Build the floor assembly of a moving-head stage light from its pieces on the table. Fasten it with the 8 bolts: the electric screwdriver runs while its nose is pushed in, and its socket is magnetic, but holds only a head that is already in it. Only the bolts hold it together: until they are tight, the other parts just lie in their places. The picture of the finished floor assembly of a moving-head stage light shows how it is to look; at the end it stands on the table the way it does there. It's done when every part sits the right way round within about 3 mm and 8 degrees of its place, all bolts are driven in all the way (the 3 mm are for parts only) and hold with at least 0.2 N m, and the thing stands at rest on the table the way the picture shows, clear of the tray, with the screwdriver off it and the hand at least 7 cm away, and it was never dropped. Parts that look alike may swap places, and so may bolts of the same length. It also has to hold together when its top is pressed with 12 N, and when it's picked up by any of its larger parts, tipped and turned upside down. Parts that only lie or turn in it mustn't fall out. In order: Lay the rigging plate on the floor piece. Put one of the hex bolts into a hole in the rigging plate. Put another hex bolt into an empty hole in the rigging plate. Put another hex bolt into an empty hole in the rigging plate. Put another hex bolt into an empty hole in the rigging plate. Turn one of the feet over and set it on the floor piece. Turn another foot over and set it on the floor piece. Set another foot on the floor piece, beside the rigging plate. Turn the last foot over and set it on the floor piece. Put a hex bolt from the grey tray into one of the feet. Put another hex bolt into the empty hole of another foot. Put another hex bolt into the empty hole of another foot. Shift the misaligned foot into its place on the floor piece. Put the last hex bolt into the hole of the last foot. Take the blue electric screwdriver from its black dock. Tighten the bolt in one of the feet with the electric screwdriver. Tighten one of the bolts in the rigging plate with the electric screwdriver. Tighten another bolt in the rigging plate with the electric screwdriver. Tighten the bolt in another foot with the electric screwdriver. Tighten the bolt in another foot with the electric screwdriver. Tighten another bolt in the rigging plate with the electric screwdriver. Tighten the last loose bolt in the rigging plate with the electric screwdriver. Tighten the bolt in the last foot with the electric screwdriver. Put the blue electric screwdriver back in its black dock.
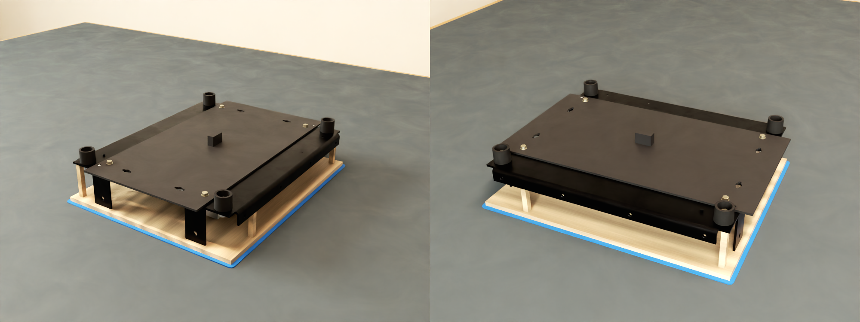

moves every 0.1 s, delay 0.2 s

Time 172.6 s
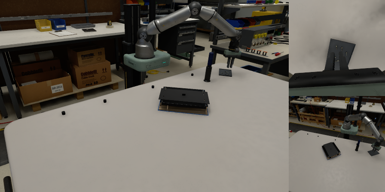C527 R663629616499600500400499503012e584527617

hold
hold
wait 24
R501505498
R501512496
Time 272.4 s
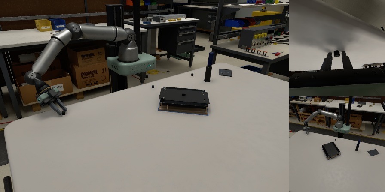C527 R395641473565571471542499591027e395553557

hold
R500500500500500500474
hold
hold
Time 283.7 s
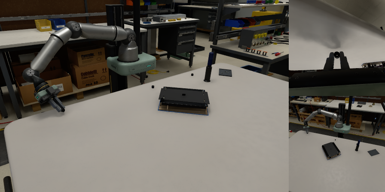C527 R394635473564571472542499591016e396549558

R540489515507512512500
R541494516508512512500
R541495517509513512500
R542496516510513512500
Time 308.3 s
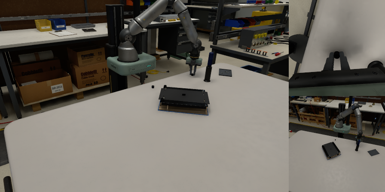C527 R593641612500600500591500458016e542508623

R501463499
R501454497
R500451492
R500452485
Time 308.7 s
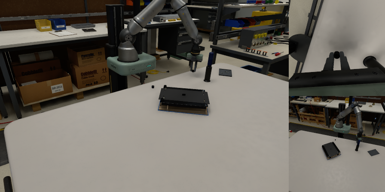C527 R594631611501600500591499458016e537503623

R499458475500499501500
R497465465500498501500
R497472459500498500500
R497478456500497500500
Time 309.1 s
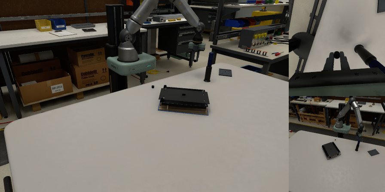C527 R594611605500600500591499458016e526494620

R497484453
R497487450499498500500
R498490450499497500500e503503485
R498493450500497500500
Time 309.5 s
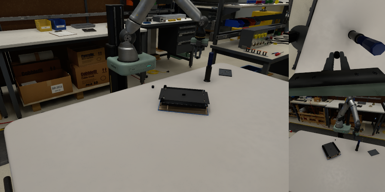C527 R592600585500600500592500462016e522491612

R498494449500497500500
R497494448499498500500
R498497450499498500500
R499501450499497500500
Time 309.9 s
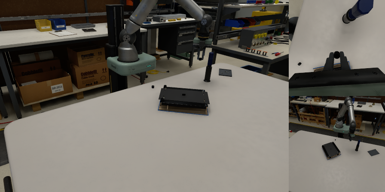C527 R591596563500600500594500466016e523492603

R498504449500497500500
R498506449500498500500
R498511451499498500500
R498518455499497500500
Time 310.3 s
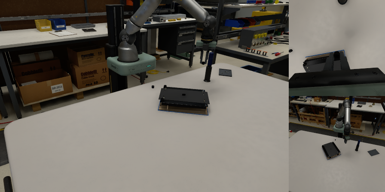C527 R590596540500600499595500470016e527497593

R498529462
R498540471
R499546483499499499500
R500544493
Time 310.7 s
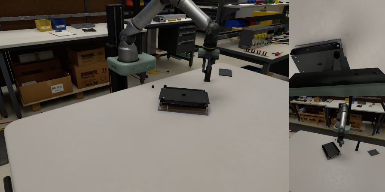C527 R588607519500600499596500473016e534509578

R500534498
R500522500500500500500
R500510501
hold
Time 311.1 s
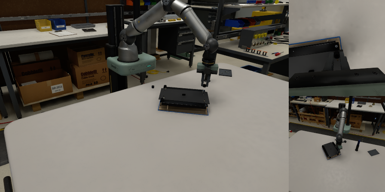C527 R588623516500600498597499474016e537515574

hold
R500500500
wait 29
R501501502
R501504506
R502507508
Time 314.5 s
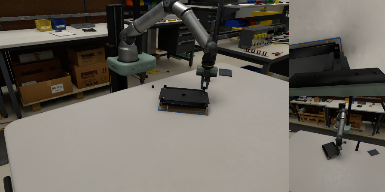C527 R588626516500600499597500474016e538516574

R502508506
R501508503
R500505501
R500502500
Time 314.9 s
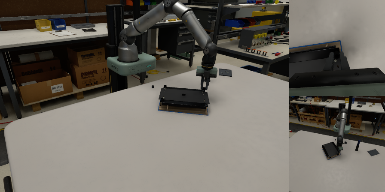C527 R589629519500600499597500474016e539517574

R500501499
hold
R499502499
hold
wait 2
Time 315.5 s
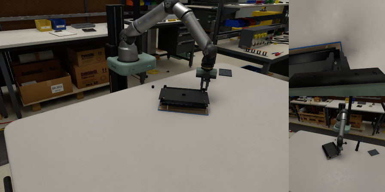C527 R589629519500600499597499474016e539517574

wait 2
R500502499500500500515
R500502499500500500508
hold
R500499500
hold
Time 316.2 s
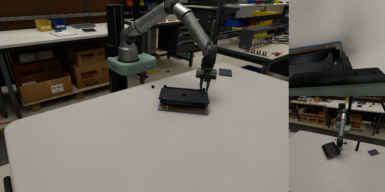C527 R589630519500600499597499474024e539518574

hold
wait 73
R499496502
R498487505498500501500
R495484513493501502500
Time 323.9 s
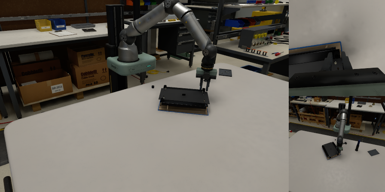C527 R588629519500600499597499474024e539517574

R491491527485502504500
R488498538479503506500
R487503542478503507500
R487504542480503506504
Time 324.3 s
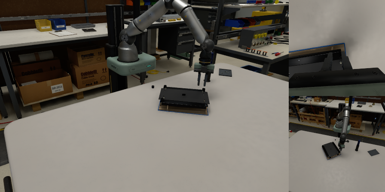C527 R586625527496598483596499472024e540511585

R487504544482503506500
R487504545483503506500
R487505545484503505500
R487505545487504505500
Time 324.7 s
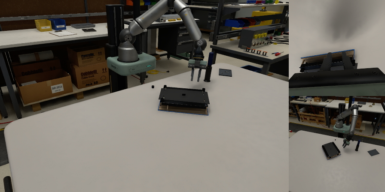C527 R580626546486589456595499468028e545511618

R487506545489504505500
R488507545490503504503
R488507546492503503500
R487507545494503503496
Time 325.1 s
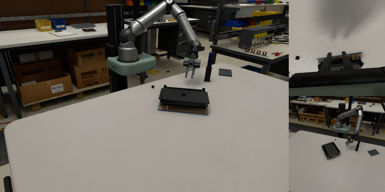C527 R575629566478577441593499463028e544520647

R486508545496503503500
R488507542497503502500
R490505533
R493503521
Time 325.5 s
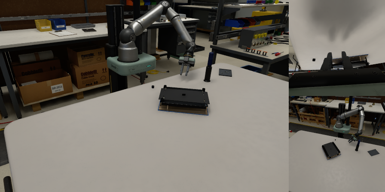C527 R569632586472571436591499460027e537527665

R497501509500501500500
hold
hold
hold
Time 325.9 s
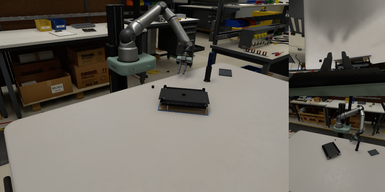C527 R567633594471570435591499458027e532528671

B500498500
B500489500
B500477500
B500464500
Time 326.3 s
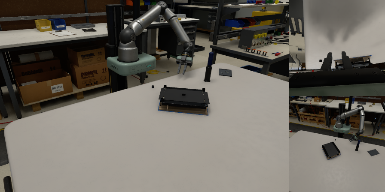C527 R567633594471570435591499458027e532528671

B500454501
B499446501
B499441500
B500438500
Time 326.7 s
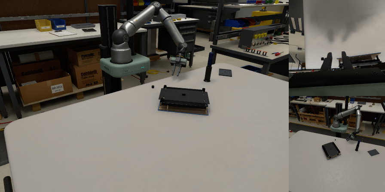C527 R550633582471570435591499458027e515528659

B500439501
B500442501
B500448500
B500456500
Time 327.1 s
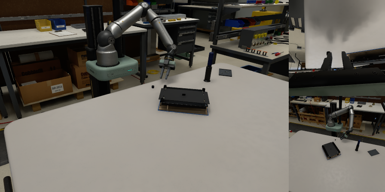C527 R530632568471570435591499458027e498528647

B499467500
B499479500
B501491500
hold
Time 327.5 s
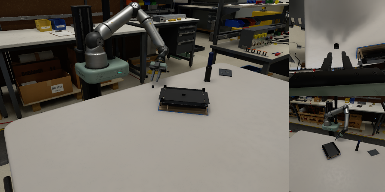C527 R516632558471570435591499458027e482528636

hold
hold
hold
hold
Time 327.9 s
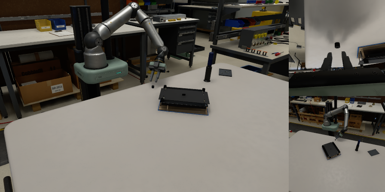C527 R515633557471570435591499458027e480528635

hold
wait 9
R500502499
R500508496
R499515493
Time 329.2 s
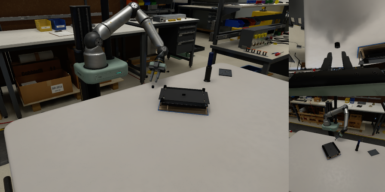C527 R515633557471570435591499458027e480528634

R499517495
R499515498
R500509499
R500505500
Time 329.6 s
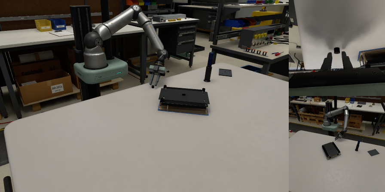C527 R515639555471570435591499458027e484533634

hold
hold
R500500500500500500473
hold
hold
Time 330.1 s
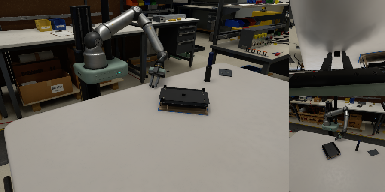C527 R515641555471570435591499458027e484534634

hold
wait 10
R500500500503500499500
R500499500509500496500
R499498499516500493500
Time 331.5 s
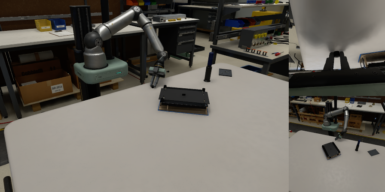C527 R515641555471570435591499458016e484534634

R499497499524500490500
R500497500529500488500
R501497500529500488500
R501497501527500488500e494461420
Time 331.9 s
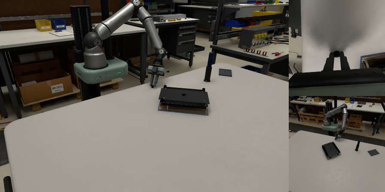C527 R514640555479586453591499458016e485519620

R500498501525501489500e492473425
R500499500524500490500e491482426
R501499499523500490500e490490427
R500500500523500490500e489497429
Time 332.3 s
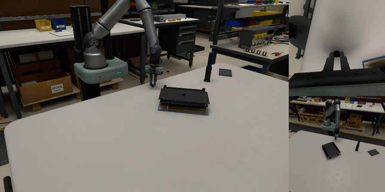C527 R514639555498600496591500458016e481500578

R500502501524500489500e491505434
R501502501526500489500e495512440
R500503501528500488500
R501504500528500487500e498528439
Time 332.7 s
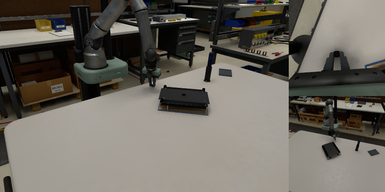C527 R514640555512596525591500458016e478499556

R501503500523501489500
R501502502516500493500
R501501500509500496500
hold
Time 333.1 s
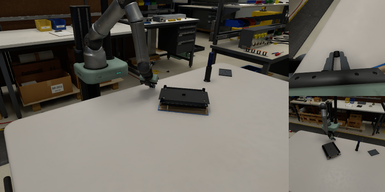C527 R514641555528576559590500457016e476509533

hold
R500500501
R500500501500500500514
R500500500500500500509
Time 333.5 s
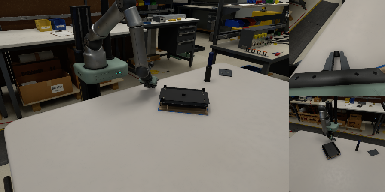C527 R515641555530570564590500457016e476512528

hold
hold
hold
hold
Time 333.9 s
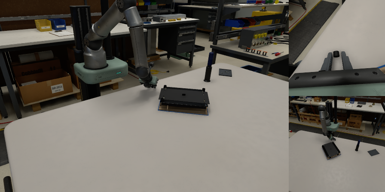C527 R515641555530570564590500457025e476512528

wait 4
R499500501496500502500
R499499501489500505500
R500498501480500509500
R500499500473500513500
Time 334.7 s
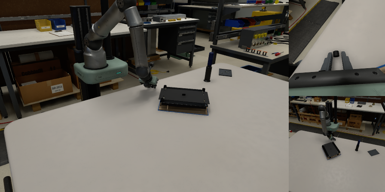C527 R514641556529574561590500457025e476509533

R499499500472500513500
R500499500474500511500e506485559
R500499499475500511500e508493560
R501500499476500510500
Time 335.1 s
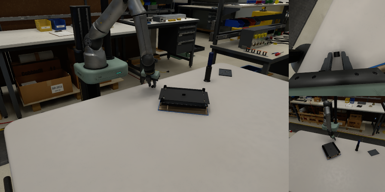C527 R514640556513595529591501457025e479500557

R501500501477500510500e510507573
R500500501477500510500
R500500500475500511500e507523579
R501501500472500512500e506534580
